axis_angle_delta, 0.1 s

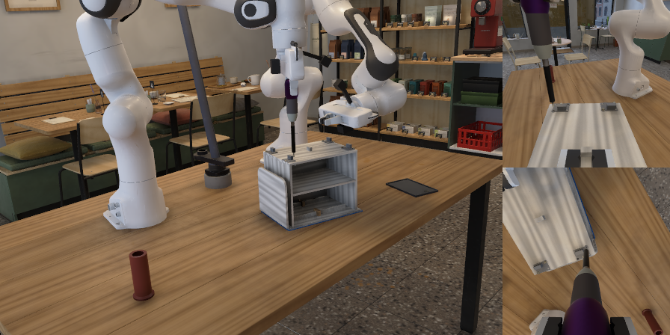R 466 -97 1156, 1 1 -100, 78 -63 0, 36. L 453 64 1038, -34 -93 -16, -94 34 1, 9. Camera 1325 -1063 1343, -70 65 -30, 69 72 -6

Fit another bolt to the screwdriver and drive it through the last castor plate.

right position: 0.0 -0.1 -0.2; rotation: -0.95 0.17 -0.24 0.1; gripper: 2.7
left position: 0.0 0.0 0.0; rotation: -0.96 -0.04 0.27 0.1; gripper: 0.9
